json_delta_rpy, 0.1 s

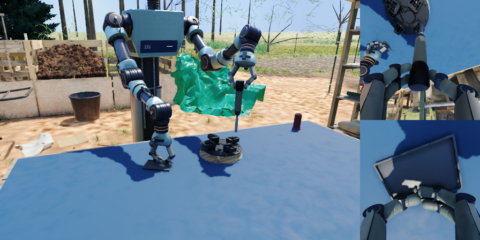R 571 -206 763, 0 0 -100, -82 -57 0, 0, tips 0 -7 130, 12 5 131, -12 10 132. L 681 111 1095, 29 -42 -86, 82 58 -1, 26, tips 0 22 145, 12 -21 146, -12 -21 146. Base. Camera 1463 -621 1289, -83 47 -32, 49 87 0

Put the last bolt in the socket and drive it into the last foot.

{"right": {"thumb": {"thumb_x": 0.0, "thumb_y": 1.4, "thumb_z": -1.6}, "index": {"index_x": 0.0, "index_y": -1.1, "index_z": -0.8}, "middle": {"middle_x": 0.0, "middle_y": -1.1, "middle_z": -1.0}}, "left": {"grip": 0.09}}
